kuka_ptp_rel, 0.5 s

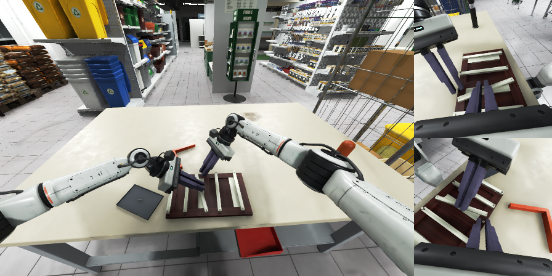R joints 71 11 -72 44 -80 83 -87, 553 -18 31, -22 50 -84, 92 40 0, 12. L joints 60 37 -78 90 -75 50 -56, 475 -4 38, -1 -75 -66, -100 1 0, 8. Torso joints 308. Base. Head -4 38. Camera 156 -6 530, 79 -5 -61, -7 -100 0

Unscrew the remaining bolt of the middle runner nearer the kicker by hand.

R: PTP_REL {A1 -3.62, A2 10.66, A3 -0.85, A4 21.86, A5 -5.31, A6 -12.80, A7 28.30}
L: PTP_REL {A1 -0.02, A2 0.01, A3 0.02, A4 -0.03, A5 0.04, A6 0.01, A7 -0.07}
L: GRIP(9.0)
